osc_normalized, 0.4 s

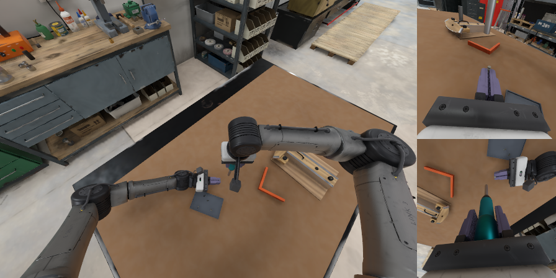R 403 -88 309, 2 -2 -100, -1 100 -2, 34. L 390 -44 75, 0 -99 -12, -100 0 0, 2. Base. Head 0 60. Camera 227 0 768, 50 0 -87, 0 -100 0

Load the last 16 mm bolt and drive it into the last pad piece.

[-0.068, 0.136, -0.131, 0.036, -0.003, -0.001, 1.00, -0.006, -0.030, 0.009, 0.011, -0.002, -0.003, 0.99, 0.000, 0.000, 0.000, 0.000, 0.000]
